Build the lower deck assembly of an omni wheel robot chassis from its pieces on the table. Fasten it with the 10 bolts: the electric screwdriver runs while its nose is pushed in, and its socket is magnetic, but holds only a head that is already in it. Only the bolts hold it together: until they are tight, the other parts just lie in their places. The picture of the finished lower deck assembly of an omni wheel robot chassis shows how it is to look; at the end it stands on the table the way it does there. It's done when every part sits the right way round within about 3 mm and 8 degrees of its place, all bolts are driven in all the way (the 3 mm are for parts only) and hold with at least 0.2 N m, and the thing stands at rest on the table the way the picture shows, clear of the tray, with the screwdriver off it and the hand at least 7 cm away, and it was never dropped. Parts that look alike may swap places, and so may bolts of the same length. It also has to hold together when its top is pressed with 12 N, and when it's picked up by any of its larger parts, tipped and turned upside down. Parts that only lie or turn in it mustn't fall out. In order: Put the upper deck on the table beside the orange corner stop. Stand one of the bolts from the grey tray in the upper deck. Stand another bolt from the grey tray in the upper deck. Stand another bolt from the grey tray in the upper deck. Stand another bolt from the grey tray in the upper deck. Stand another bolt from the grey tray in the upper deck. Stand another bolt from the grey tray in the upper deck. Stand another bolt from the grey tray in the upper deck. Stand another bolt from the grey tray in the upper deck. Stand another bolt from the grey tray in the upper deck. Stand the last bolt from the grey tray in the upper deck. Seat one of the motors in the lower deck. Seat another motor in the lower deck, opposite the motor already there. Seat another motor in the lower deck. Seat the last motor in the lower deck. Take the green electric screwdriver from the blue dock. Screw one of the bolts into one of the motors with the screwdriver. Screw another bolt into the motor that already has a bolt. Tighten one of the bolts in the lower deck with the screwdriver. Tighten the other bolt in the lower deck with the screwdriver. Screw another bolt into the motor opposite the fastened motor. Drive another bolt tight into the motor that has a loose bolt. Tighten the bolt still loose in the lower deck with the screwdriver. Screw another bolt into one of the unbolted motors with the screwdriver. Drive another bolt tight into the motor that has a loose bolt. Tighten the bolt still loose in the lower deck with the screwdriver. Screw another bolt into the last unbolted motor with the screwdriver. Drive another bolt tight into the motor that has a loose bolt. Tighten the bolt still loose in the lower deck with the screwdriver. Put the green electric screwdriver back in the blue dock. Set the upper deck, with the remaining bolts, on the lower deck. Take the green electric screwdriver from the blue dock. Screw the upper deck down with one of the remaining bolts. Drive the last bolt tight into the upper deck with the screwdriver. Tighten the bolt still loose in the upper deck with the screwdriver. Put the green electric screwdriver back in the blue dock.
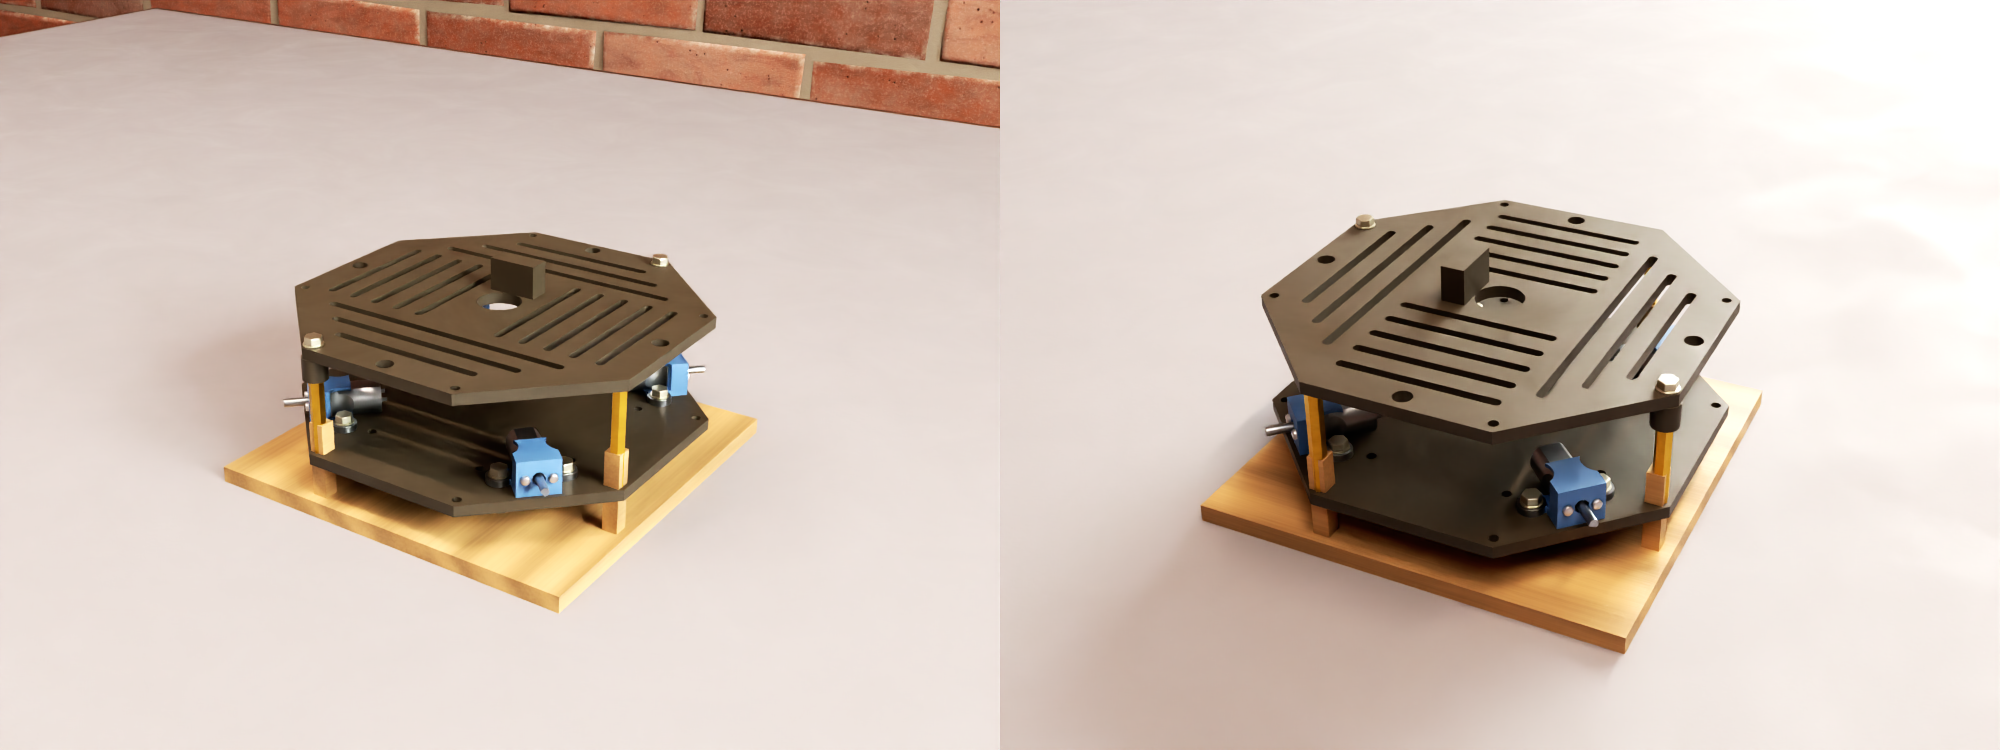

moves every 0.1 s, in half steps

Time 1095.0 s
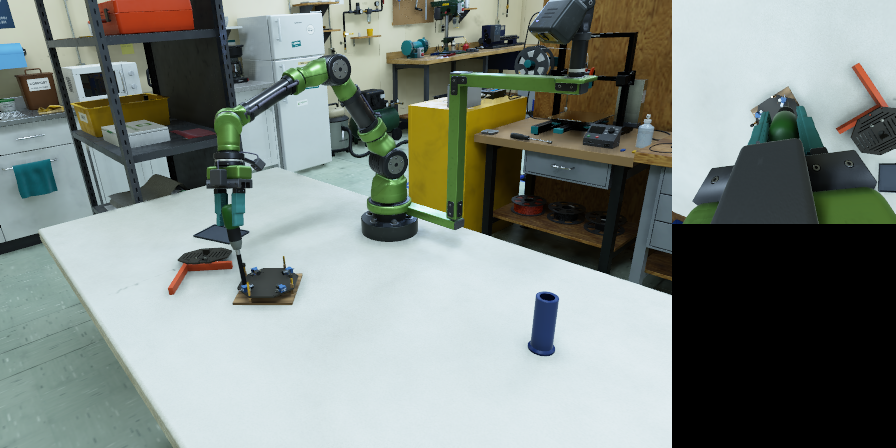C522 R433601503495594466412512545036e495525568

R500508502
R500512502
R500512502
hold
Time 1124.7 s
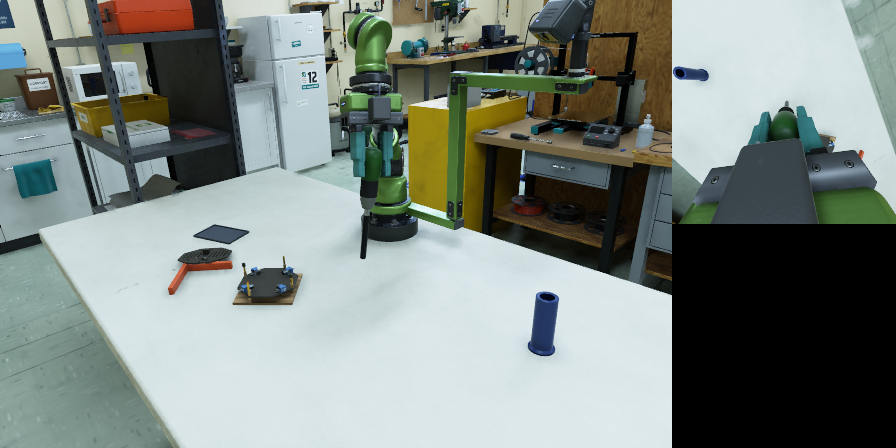C522 R514559446498596472406489468036e520539531

R600496480492496487500
R599496484493496489500
R601498486493496489500
R603498488491498489500
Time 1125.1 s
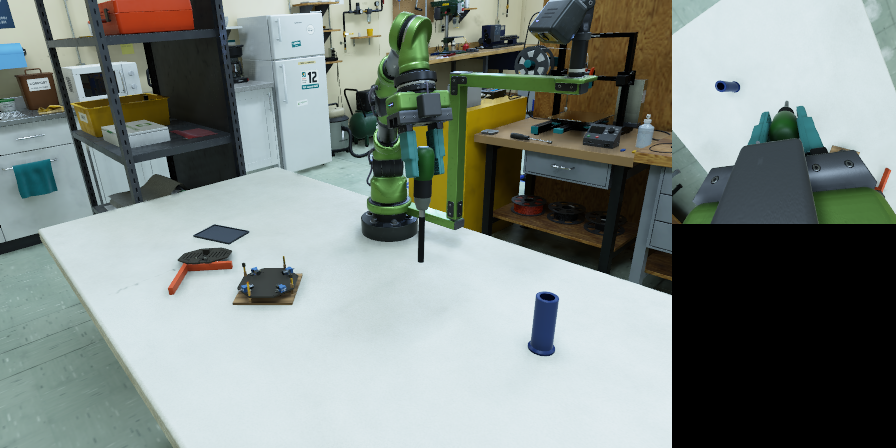C522 R536559442507594467406495466036e527539530

R602496494491498489500
R601496498493496489500
R601496502495498491500
R602500504497498494500
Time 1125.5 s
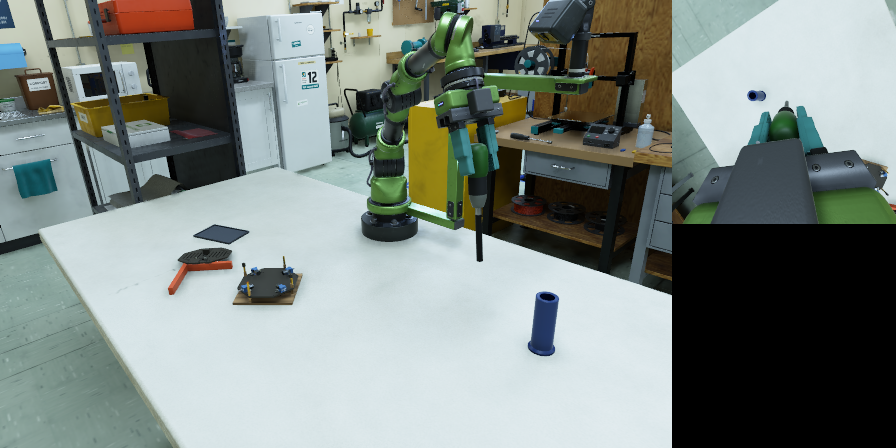C522 R558559441514592463406500465036e534537532

R600506506
R596516505
R592528509e525510495
R581542511
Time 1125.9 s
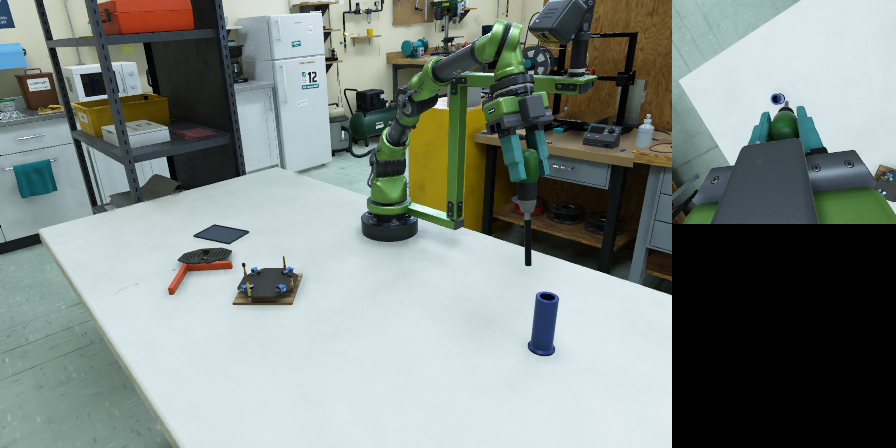C522 R576563442515592463407500464036e542540530

R561550513e491492505
R541554512500500500500
R520546505
R506540501
